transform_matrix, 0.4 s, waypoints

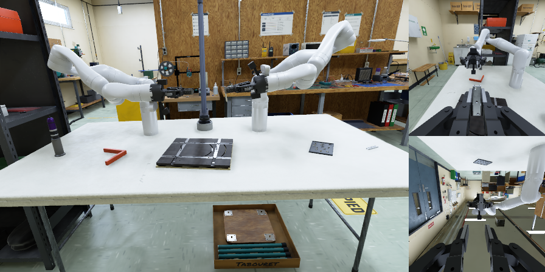R 430 -53 300, 0 100 0, -100 0 -1, 30. L 413 127 299, -1 -99 -13, -100 0 1, 13. Camera 1373 41 430, -94 -3 -33, -2 100 -4
right matrix: 0.006 -1.000 -0.003 0.430 -0.002 -0.003 1.000 -0.053 -1.000 -0.006 -0.002 0.300; gripper: 0.030
left matrix: 0.011 -1.000 -0.006 0.413 -0.130 0.004 -0.991 0.127 0.991 0.012 -0.130 0.299; gripper: 0.013

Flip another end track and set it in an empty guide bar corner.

left matrix: 0.004 -1.000 0.002 0.429 -0.005 -0.002 -1.000 0.043 1.000 0.004 -0.005 0.314; gripper: 0.008
